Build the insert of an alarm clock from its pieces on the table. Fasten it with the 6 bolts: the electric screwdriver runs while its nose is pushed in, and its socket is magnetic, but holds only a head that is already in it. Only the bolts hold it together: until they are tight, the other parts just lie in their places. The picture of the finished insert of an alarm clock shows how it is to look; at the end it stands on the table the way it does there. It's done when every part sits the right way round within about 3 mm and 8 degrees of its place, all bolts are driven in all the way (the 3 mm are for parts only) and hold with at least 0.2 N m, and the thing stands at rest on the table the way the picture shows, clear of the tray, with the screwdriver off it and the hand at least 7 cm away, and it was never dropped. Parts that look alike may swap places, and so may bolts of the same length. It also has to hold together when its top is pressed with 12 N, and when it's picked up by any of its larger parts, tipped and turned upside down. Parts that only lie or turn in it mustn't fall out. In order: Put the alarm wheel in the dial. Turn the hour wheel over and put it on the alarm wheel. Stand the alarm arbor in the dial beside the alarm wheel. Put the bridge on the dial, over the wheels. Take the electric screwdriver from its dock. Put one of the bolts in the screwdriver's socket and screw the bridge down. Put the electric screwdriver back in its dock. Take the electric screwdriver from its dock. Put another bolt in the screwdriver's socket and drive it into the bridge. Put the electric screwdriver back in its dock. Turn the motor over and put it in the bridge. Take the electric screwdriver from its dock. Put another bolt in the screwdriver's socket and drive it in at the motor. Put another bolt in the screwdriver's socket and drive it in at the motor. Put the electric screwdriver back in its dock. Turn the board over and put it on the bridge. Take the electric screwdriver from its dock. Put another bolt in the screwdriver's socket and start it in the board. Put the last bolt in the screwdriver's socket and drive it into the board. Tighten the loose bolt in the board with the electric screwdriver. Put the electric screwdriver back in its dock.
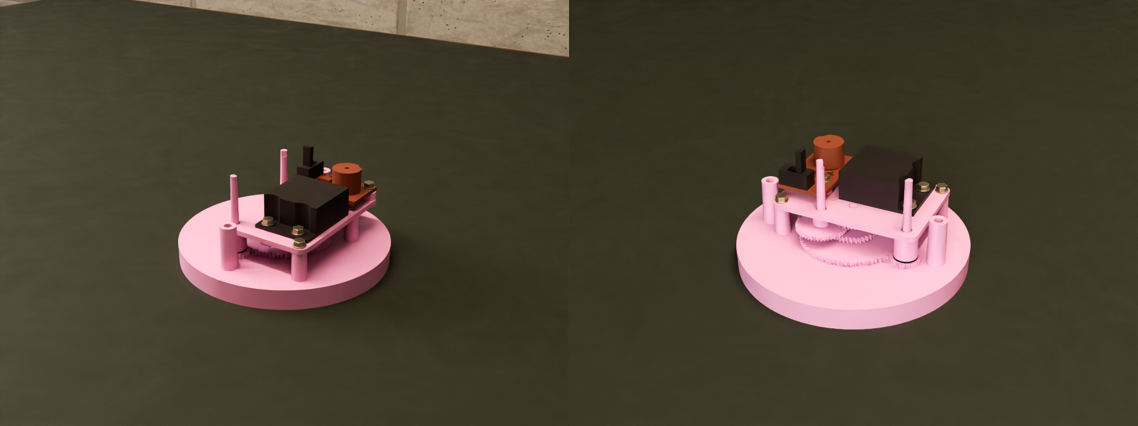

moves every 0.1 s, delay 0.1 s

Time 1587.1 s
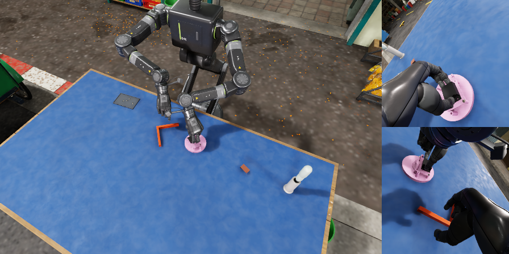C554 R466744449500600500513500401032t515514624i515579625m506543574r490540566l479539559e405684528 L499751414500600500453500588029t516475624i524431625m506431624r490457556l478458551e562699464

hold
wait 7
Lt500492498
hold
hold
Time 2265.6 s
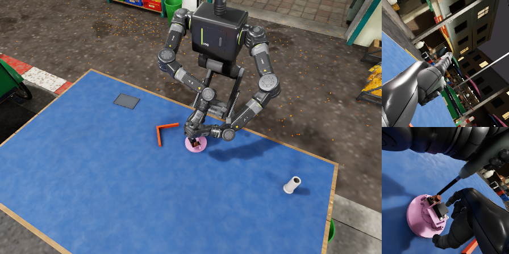C554 R505749421487599492446486417047t515504623i515589624m506543574r490540566l479539559e466688499 L490705410423476559558513580000t567406579i522458583m505467572r489470568l472458572e593687445

hold
L500498502
hold
hold
hold
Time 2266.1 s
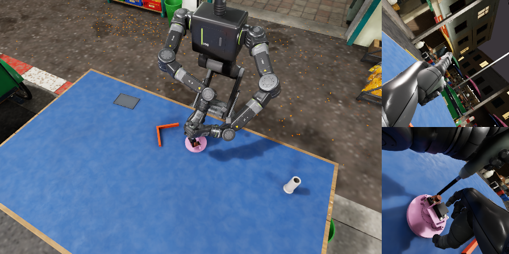C554 R505749421487599492446486417047t515504623i515589624m506543574r490540566l479539559e466688499 L490705410423477559558513580000t567406579i522458583m505467572r489470568l472458572e593687445

hold
hold
hold
hold
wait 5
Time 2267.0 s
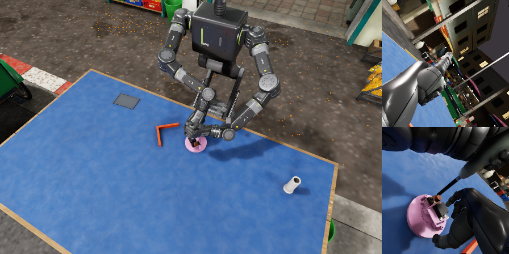C554 R505749421487599492446486417047t515504623i515589624m506543574r490540566l479539559e466688499 L490705410423477559558513580000t567406579i522458583m505467572r489470568l472458572e593687445

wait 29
L499500502
L499503502
L499506502
L499508501
L500510501
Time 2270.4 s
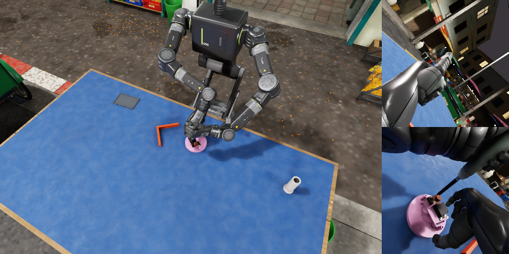C554 R505749422487599492446486417047t515504623i515589624m506543574r490540566l479539559e466688499 L490706411423477560558513580000t567406579i522458583m505467572r489470568l472458572e592688445

L500511501
L500512501
L500513501
L501514500
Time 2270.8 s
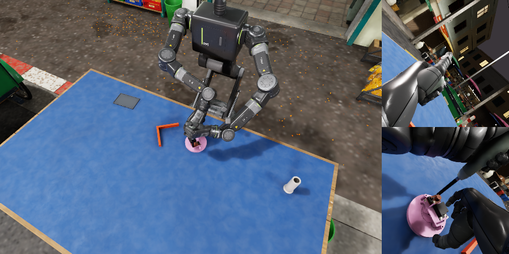C554 R505749422487599492446486417047t515504623i515589624m506543574r490540566l479539559e466688499 L490706411423478560558514580000t567406579i522458583m506467572r489470568l472458572e592688445

L501515500
hold
hold
hold
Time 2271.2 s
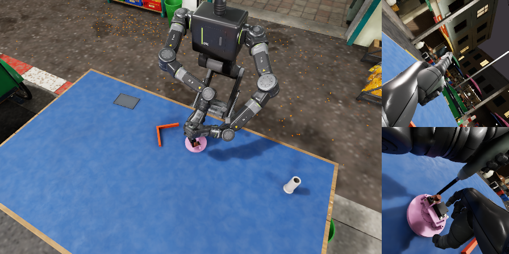C554 R505749422487599492446486417047t515504623i515589624m506543574r490540566l479539559e466688499 L489707411423479560558514580000t567406579i522458583m506467572r490470569l472458572e592688445

L501515499
hold
L502515500
hold
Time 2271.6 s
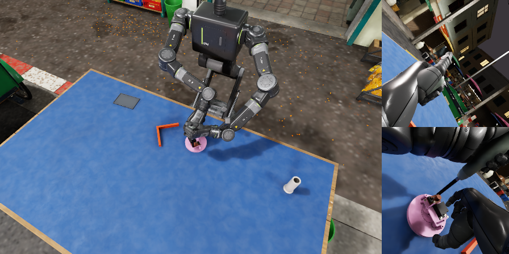C554 R505749422487599492446486417047t515504623i515589624m506543574r490540566l479539559e466688499 L490707411423479560558514580000t567406579i522458583m506467572r490470569l472458572e592688445

hold
L501515499
hold
L501516500
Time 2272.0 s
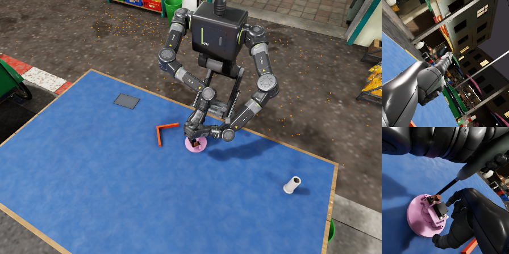C554 R505749422487599492446486417047t515504623i515589624m506543574r490540566l479539559e466688499 L490707411423479560558514580000t567406579i522458583m506467572r490470569l472458572e592688445

hold
hold
hold
hold
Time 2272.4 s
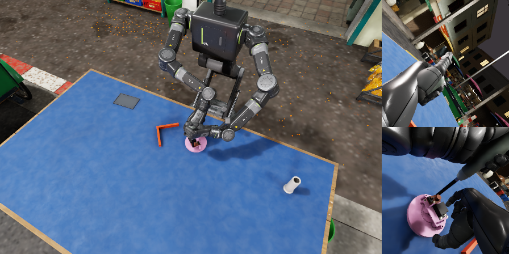C554 R505749422487599492446486417047t515504623i515589624m506543574r490540566l479539559e466688499 L490707411423479560558514580000t568406579i522458583m506467572r490470569l472458572e592688445

hold
hold
hold
hold
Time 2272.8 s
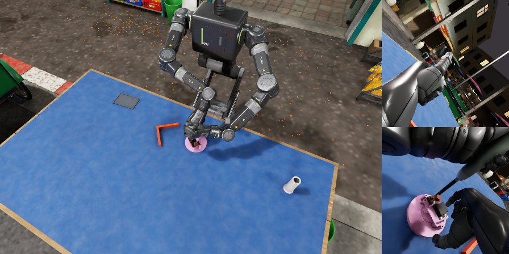C554 R505749422487599492446486417047t515504623i515589624m506543574r490540566l479539559e466688499 L490707411423479560558514580000t568406579i522458583m506467572r490470569l472458572e592688445

L501516499
hold
hold
Lr499498494
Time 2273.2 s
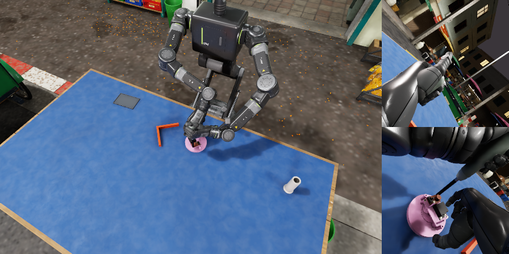C554 R505749422487599492446486417047t515504623i515589624m506543574r490540566l479539559e466688499 L489707411423479560558514580000t568406579i522457583m506467572r490470569l472458572e591688445

hold
hold
hold
L502516500
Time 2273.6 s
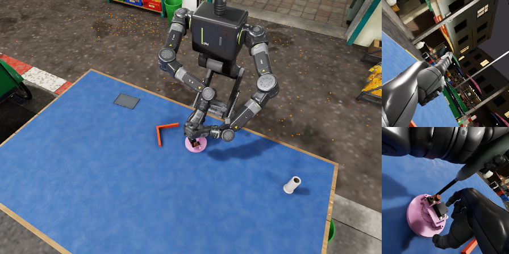C554 R505749422487599492446486417047t515504623i515589624m506543574r490540566l479539559e466688499 L489707411423479560558514580000t568406579i522458583m506467572r489470568l472458572e591689445

hold
hold
hold
hold
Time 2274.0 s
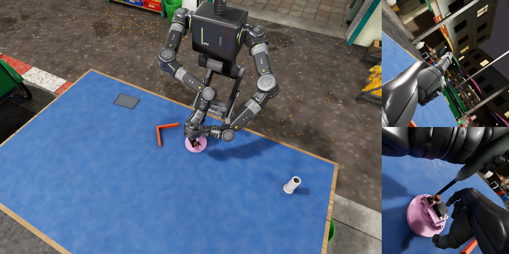C554 R505749422487599492446486417047t515504623i515589624m506543574r490540566l479539559e466688499 L490707411423479560558514580000t568406579i522457583m506467573r489470569l472458572e591689445

hold
Ll500501498
L499515503
hold
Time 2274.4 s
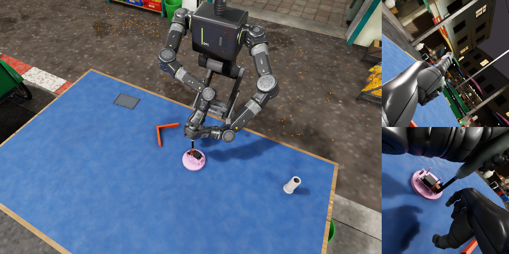C554 R505749422487599492446486417047t515504623i515589624m506543574r490540566l479539559e466688499 L489708410423479560558516580000t569407579i522457583m506467573r489469569l472458572e591689445

Le515565521
hold
Li500501494
hold
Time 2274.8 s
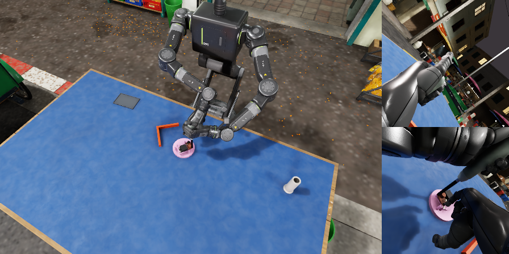C554 R505749422487599492446486417047t515504623i515589624m506543574r490540566l479539559e466688499 L489708411423479561559516579000t569406579i522458583m506467573r489470569l472458572e595702449

L503516498
L502517499
hold
hold
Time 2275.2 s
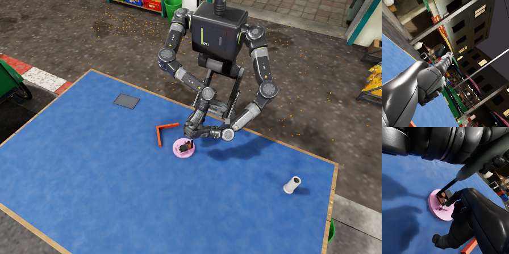C554 R505749422487599492446486417047t515504623i515589624m506543574r490540566l479539559e466688499 L490708411424479561559516579000t569406579i521458583m506467573r489470568l472458572e595703450

hold
hold
hold
hold
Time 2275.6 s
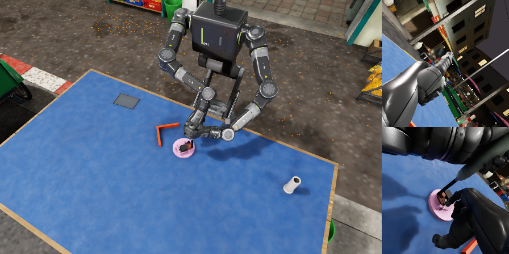C554 R505749422487599492446486417047t515504623i515589624m506543574r490540566l479539559e466688499 L490708411424479561559516579000t569406579i521458583m506467573r489470568l472458572e595703450

hold
hold
hold
hold
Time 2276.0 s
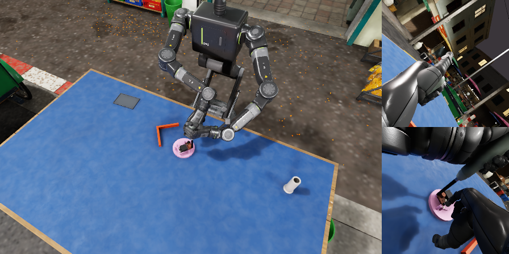C554 R505749422487599492446486417047t515504623i515589624m506543574r490540566l479539559e466688499 L490708411424479561559516579000t569406579i521458583m506467573r489470568l472458572e595703450

Le499513506
hold
hold
hold
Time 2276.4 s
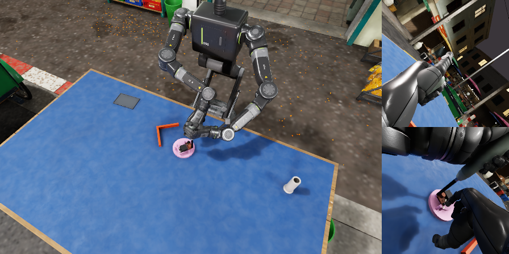C554 R505749422487599492446486417047t515504623i515589624m506543574r490540566l479539559e466688499 L490708411424479561559516579000t569406579i521458583m506467573r489470568l472458572e595705451

hold
hold
hold
hold
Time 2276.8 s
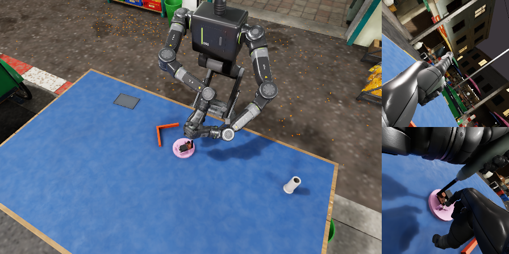C554 R505749422487599492446486417047t515504623i515589624m506543574r490540566l479539559e466688499 L490708411424479561559516579000t569406579i521458583m506467573r489470568l472458572e595705451

hold
hold
hold
hold
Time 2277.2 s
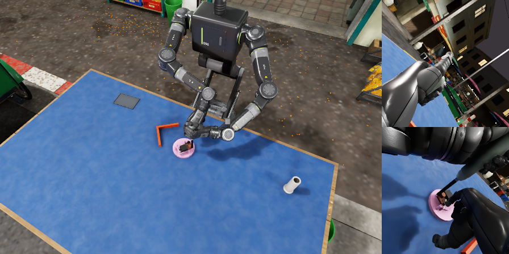C554 R505749422487599492446486417047t515504623i515589624m506543574r490540566l479539559e466688499 L490708411424479561559516579000t569406579i521458583m506467573r489470568l472458572e595705451

hold
hold
hold
hold
